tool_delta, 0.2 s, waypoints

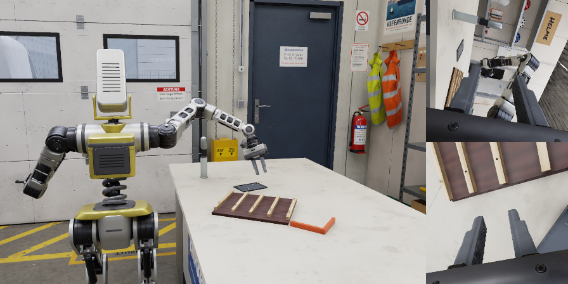R 231 424 1589, 25 88 -41, -85 40 34, 29. L -565 330 1776, 98 0 20, 0 -100 0, 40. Base. Camera 1301, 0 17 98, 100 0 0

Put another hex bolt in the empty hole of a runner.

R492515495502506483500 L500500500500500500500
